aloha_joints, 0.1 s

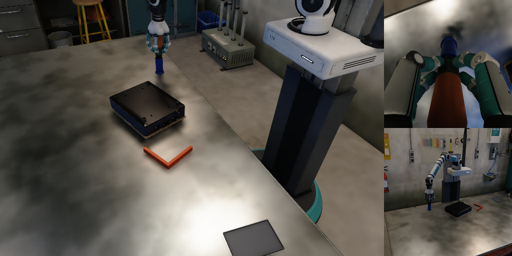R joints 57 64 66 1 48 -77, 434 -565 134, 3 -2 -100, 94 34 2, 35, tips 0 -24 147, 24 -7 146, 15 21 147, -15 21 147, -24 -7 147. Torso joints 791. Base. Camera 874 729 773, -34 -68 -65, -90 43 2
[0.990, 1.118, 1.154, 0.022, 0.839, -1.344, 0.22, 0.000, -0.024, 0.147, 0.024, -0.007, 0.146, 0.015, 0.021, 0.147, -0.015, 0.021, 0.147, -0.024, -0.007, 0.147, 0.791, 0.000, 0.000, 0.000]

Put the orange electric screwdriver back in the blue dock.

[0.989, 1.119, 1.154, 0.020, 0.841, -1.342, 0.24, 0.000, -0.027, 0.147, 0.027, -0.008, 0.146, 0.017, 0.023, 0.147, -0.016, 0.022, 0.147, -0.026, -0.008, 0.146, 0.791, 0.000, 0.000, 0.001]
